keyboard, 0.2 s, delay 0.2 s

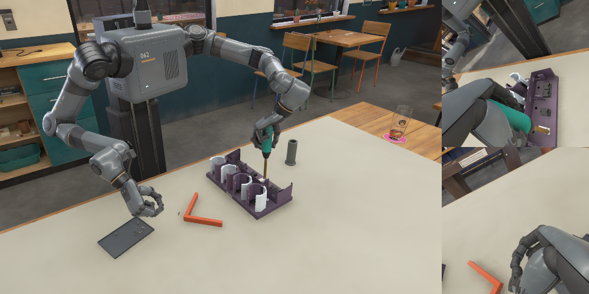R -191 642 715, 75 58 31, 9 37 -92, 0, tips 17 40 107, 24 49 108, 6 44 67, -13 41 60. L 161 552 939, 10 99 -11, 98 -11 -19, 28, tips 16 -25 123, 26 -70 124, 6 -69 124, -14 -43 56. Base. Camera 731, -1 51 86, 100 1 0

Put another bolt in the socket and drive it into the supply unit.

L> r2 x16
